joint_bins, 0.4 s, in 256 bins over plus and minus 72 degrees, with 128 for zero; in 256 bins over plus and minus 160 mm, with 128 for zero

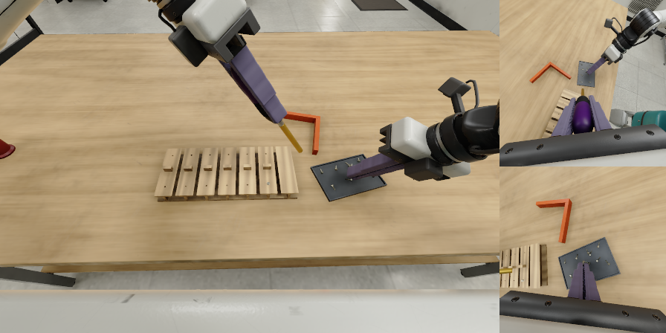R joints 63 79 -64 134 -98 68 69, 394 -237 34, 30 30 -91, -20 -91 -37, 2. L joints 90 28 -64 105 104 -82 21, 403 -32 204, 0 -55 -83, -85 -44 29, 31. Torso joints 216. Base. Camera 142 0 414, 58 0 -82, 0 -100 0

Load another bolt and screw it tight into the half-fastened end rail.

120 140 128 118 154 105 43 0 128 127 128 127 128 128 128 0 128 128 128 128
